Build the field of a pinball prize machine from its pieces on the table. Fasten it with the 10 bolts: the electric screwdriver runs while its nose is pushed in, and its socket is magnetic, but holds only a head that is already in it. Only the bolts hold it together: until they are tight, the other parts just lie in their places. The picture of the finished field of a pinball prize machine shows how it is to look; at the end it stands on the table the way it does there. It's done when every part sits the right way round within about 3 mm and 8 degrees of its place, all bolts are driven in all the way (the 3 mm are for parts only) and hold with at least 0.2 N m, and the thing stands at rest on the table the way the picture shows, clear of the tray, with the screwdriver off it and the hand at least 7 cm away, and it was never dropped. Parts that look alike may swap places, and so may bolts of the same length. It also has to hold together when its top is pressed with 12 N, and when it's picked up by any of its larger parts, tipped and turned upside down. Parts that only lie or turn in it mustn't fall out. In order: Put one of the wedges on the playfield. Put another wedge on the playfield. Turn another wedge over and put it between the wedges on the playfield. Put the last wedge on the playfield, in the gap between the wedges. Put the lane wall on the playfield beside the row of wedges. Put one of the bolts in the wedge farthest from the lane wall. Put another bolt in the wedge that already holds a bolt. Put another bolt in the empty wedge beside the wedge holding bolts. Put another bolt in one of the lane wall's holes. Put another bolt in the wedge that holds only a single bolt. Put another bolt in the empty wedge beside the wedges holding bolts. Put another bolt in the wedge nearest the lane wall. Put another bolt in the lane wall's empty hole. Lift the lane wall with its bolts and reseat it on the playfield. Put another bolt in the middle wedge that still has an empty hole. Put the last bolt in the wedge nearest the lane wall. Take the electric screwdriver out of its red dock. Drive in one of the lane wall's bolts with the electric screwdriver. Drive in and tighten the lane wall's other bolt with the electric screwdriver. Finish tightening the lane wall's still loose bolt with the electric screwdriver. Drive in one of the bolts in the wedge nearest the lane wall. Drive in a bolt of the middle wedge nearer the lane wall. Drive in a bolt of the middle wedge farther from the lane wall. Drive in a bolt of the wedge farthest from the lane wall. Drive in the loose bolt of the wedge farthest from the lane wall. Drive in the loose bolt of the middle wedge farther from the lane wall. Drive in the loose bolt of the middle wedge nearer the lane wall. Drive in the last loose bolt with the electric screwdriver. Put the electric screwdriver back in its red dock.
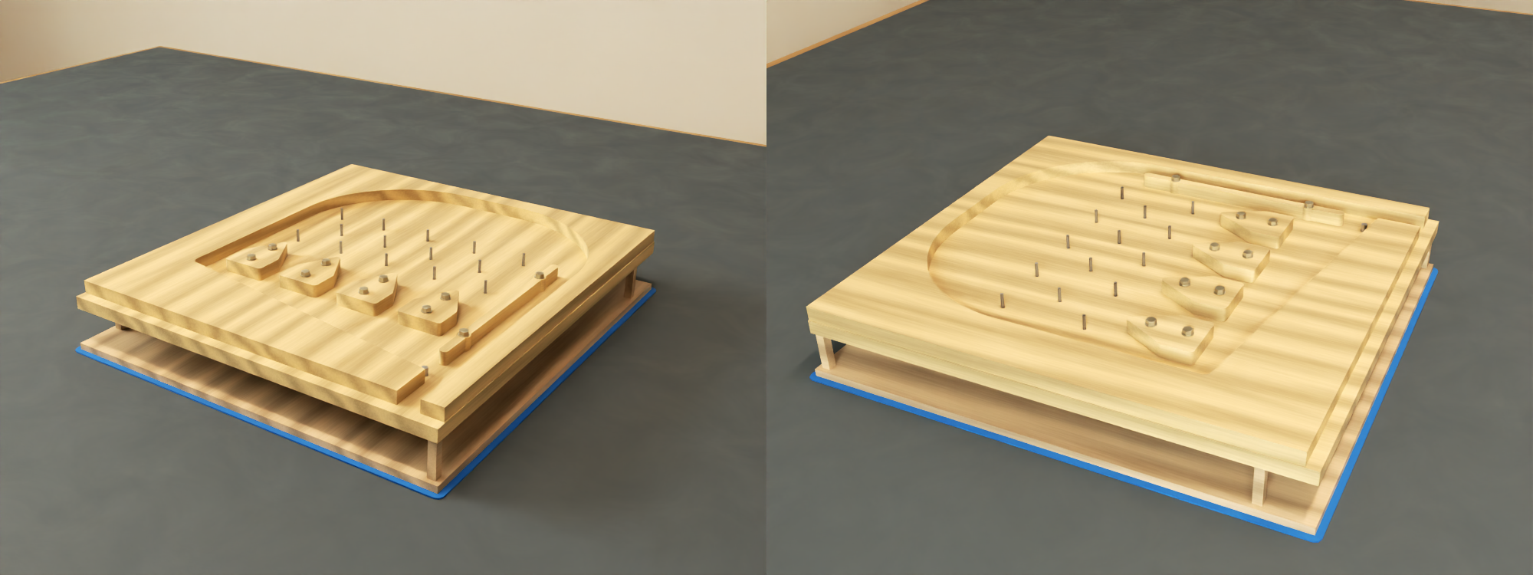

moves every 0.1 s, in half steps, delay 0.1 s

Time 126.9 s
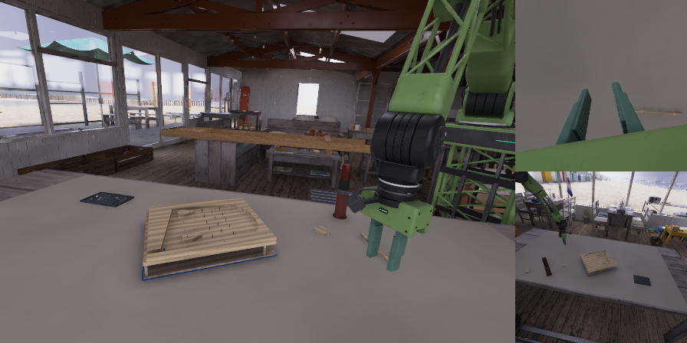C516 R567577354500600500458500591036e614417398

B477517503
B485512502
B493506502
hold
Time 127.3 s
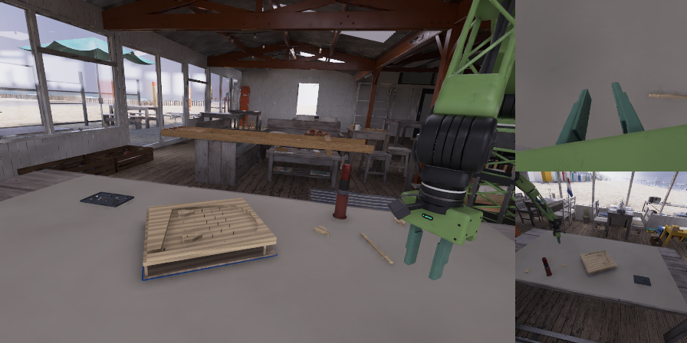C516 R581577350500600500457500590036e628417394

hold
hold
hold
hold
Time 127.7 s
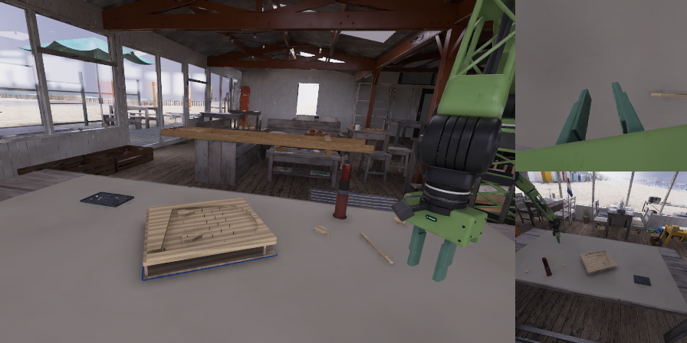C516 R582577349500600500457500590036e628417394

hold
hold
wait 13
R502500504501498498507
R509502515504496498500
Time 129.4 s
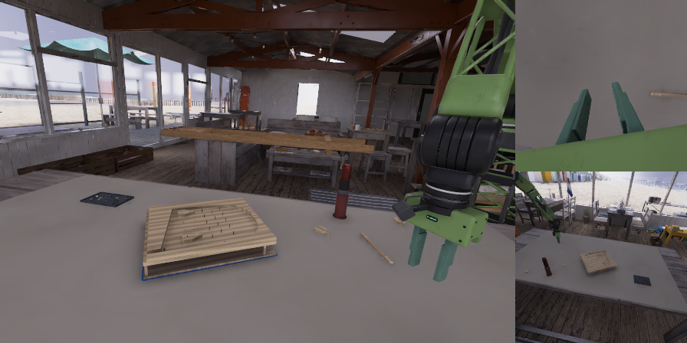C516 R582577349500600500457500590036e628417394

R515504531508494495500
R523506546511490490500
R529508562516486486500
R536508576520482484500
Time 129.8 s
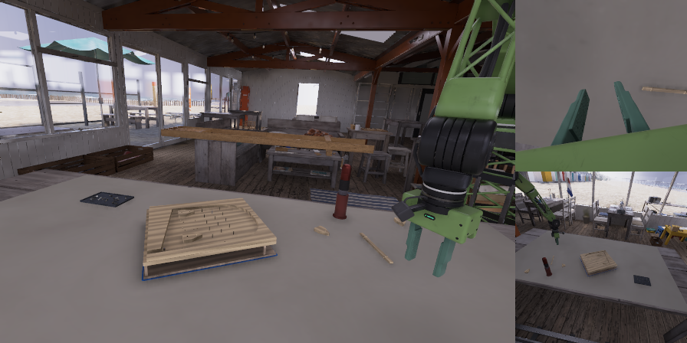C516 R586578357505600506451497587043e628417395

R541510584521480483500
R543510588522478481500
R544510590524478482500
R544510590524480482500
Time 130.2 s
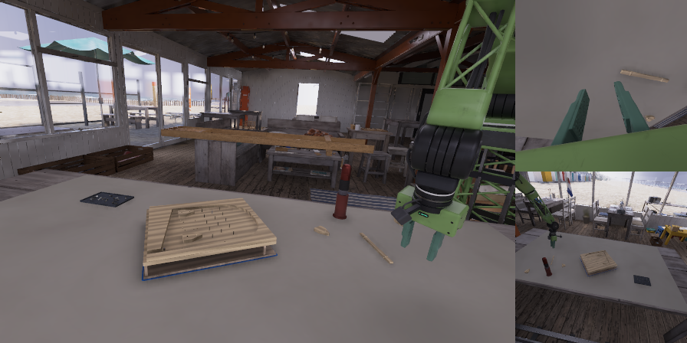C516 R595580375515596523438491578043e626417397

R544510590524480482500
R542510589524478482500
R543508588524478482500
R545508589524480482500
